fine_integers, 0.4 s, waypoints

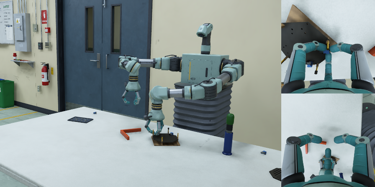R 436 -302 150, -1 0 -100, -65 76 1, 36, tips 0 -26 132, 22 12 133, -22 13 133. L 537 -60 26, 0 0 -100, 38 -92 0, 14, tips 0 13 131, 14 -5 132, -15 -7 133. Base. Camera 1809 721 538, -80 -57 -18, -58 81 3
43622,-30232,14984,10783,-29462,-74,3553,0,-2617,13234,2202,1250,13278,-2234,1290,13284,53656,-5983,2561,-30773,-6124,-56,1409,0,1330,13091,1414,-512,13244,-1507,-741,13318,0,0,0

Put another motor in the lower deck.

43626,-30224,14989,10787,-29459,-33,3537,0,-2658,13234,2223,1271,13292,-2248,1288,13276,53656,-5980,2566,-30772,-6124,-54,3564,0,2590,13206,2274,-1263,13242,-2340,-1260,13211,0,0,0
